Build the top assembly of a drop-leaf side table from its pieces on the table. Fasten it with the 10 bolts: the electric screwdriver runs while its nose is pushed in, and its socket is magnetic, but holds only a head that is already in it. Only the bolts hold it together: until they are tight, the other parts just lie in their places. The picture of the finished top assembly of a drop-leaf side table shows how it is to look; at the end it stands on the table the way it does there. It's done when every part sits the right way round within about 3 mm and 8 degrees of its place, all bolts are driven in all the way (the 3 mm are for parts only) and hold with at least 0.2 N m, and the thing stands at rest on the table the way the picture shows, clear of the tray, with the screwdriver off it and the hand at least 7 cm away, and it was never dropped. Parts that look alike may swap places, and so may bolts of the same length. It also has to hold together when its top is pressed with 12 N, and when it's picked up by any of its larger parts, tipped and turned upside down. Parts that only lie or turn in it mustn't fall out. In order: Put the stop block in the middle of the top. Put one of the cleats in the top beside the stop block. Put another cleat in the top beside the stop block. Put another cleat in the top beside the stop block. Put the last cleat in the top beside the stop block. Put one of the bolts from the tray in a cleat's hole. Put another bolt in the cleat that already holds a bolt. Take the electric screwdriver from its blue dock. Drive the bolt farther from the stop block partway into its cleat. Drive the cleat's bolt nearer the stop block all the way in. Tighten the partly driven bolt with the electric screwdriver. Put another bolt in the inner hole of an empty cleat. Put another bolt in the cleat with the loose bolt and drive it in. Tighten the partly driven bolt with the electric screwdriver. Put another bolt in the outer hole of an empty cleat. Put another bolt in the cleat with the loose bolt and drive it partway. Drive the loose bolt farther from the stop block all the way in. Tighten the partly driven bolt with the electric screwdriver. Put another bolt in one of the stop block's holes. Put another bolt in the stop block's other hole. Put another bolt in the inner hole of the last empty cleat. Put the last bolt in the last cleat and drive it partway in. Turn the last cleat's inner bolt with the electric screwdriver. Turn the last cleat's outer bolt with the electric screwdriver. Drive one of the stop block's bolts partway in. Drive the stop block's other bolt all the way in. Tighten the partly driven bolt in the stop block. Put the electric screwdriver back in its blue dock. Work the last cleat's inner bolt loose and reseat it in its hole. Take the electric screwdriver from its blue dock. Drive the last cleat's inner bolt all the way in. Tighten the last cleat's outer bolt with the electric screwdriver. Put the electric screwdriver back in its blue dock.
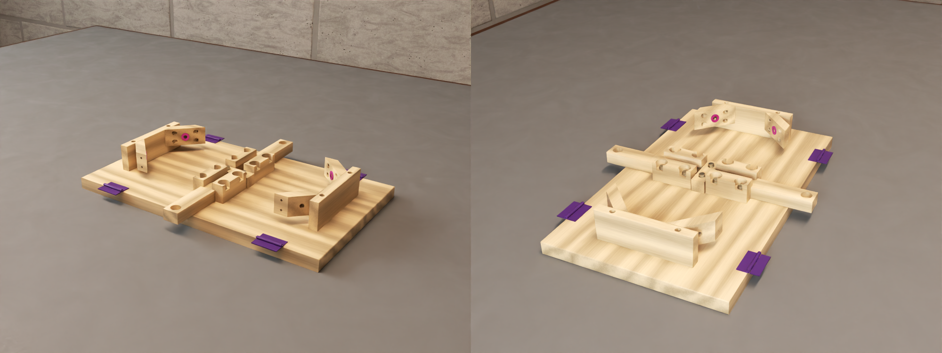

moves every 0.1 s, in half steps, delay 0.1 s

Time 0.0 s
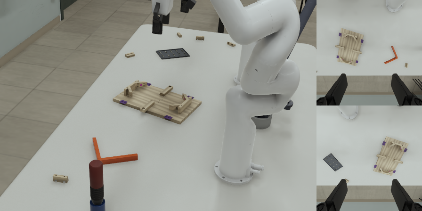C531 R535637669500600500475500403089e629592714 L508627586499600499476499403089e569586503

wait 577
R501500502500502500460
R499500504500504500460
R499500511502510499460
R499502523506520498460
R497504539508534500460
R496506554511548501464
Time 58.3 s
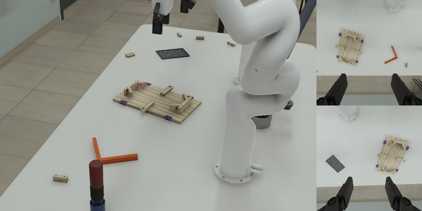C531 R534637673501600503465503406059e630591712 L508628586499600499476499403089e569586503

R495508564513558500500
R496510573513562500500
R495512579514566504500
R499514576514566506500
R500520573514566506500
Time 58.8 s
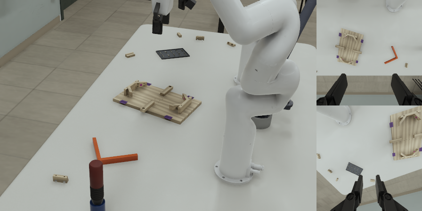C531 R533640690503599513422510439028e634590706 L508628586499600499476499403089e569586503

R499520576513566508500
R496522581511566509500
R497524576510564512500
R499526578510566512500
R501526577511564513500e503498484
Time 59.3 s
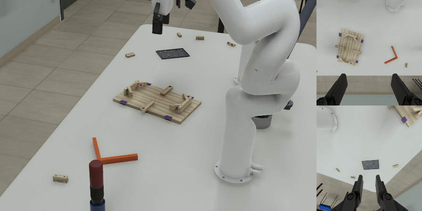C531 R533646712506598520400506500028e636589700 L508627586499600499476499403089e569586503

R502528581511564513500
R503530583509564516500
R503534583507566517500
R504534579507564517500
R504534580505566517500
